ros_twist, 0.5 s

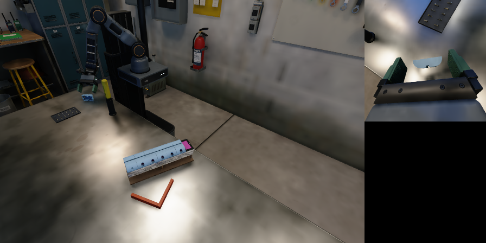R -13 -417 835, 46 -63 -63, -81 -59 -1, 94. Base. Camera 1229 -859 1476, -51 60 -62, 76 65 2

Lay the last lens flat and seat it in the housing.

twist: {linear: {x: -0.003, y: 0.002, z: -0.085}, angular: {x: -0.10, y: -0.07, z: 0.00}}
gripper: {position: 0.094}
cmd_vel: {linear: {x: 0.000, y: 0.000}, angular: {z: 0.000}}
